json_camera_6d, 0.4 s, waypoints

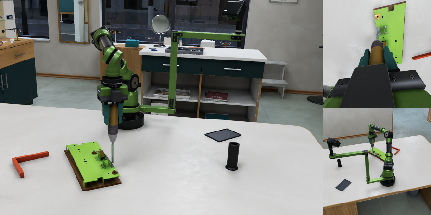R -168 43 1195, -4 95 31, -90 10 -42, 35. Camera 612, 4 -95 -31
{"arm": {"position": [-0.168, 0.043, 1.195], "rotation": [0.425, 0.293, -0.857, -0.904, 0.097, -0.415], "gripper": 0.035}}

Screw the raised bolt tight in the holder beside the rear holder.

{"arm": {"position": [-0.170, 0.036, 1.191], "rotation": [0.423, 0.291, -0.858, -0.905, 0.098, -0.413], "gripper": 0.000}}
